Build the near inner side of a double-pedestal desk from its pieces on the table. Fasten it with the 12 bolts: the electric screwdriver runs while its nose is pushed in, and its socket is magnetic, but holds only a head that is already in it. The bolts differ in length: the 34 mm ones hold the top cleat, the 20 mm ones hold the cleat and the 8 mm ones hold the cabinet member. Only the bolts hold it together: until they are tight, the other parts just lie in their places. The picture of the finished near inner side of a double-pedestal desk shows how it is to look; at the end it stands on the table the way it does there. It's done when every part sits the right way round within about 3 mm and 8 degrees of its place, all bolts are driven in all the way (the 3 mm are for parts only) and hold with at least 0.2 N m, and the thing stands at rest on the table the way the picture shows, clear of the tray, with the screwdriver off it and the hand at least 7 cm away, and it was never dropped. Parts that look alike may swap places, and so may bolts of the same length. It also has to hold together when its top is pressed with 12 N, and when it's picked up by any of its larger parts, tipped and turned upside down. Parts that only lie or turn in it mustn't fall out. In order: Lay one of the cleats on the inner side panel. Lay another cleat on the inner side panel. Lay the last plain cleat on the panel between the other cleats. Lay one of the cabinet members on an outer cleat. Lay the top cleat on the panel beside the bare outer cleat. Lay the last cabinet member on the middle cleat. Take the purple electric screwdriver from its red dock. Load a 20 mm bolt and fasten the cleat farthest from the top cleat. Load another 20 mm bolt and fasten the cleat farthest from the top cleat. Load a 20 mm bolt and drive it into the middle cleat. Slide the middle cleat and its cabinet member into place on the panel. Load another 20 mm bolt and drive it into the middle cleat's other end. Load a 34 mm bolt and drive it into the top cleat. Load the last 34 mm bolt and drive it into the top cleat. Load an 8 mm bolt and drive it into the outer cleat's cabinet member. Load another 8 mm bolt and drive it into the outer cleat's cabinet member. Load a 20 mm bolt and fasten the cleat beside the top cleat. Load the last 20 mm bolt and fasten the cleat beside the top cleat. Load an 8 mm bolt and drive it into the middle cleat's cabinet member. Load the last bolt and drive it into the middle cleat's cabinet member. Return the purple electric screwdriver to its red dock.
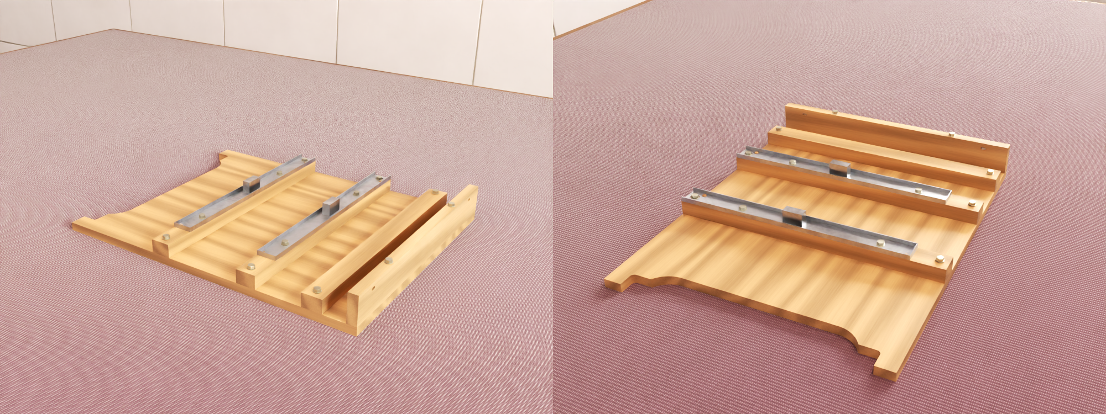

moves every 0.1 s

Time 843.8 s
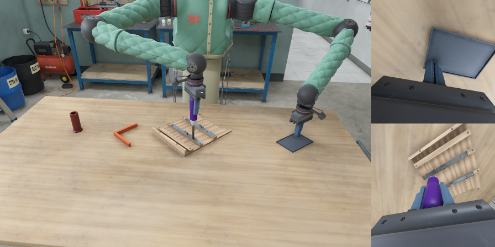C532 R514651512498600499459500591033e402573566 L640690526500600500417500444002e710586619

hold
hold
hold
hold
hold
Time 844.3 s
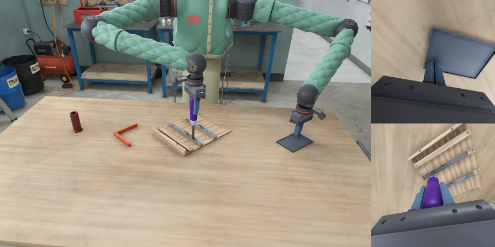C532 R514651512498600499459500591033e402573566 L640690526500600500417500444002e710586619

hold
hold
hold
hold
hold
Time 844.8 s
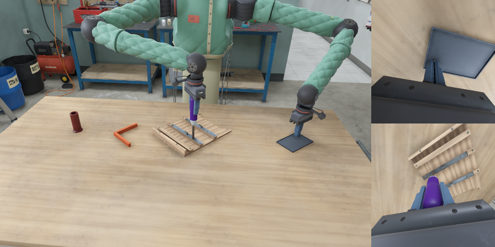C532 R514651512498600499459500591033e402573566 L640690526500600500417500444002e710586619

hold
hold
hold
hold
hold
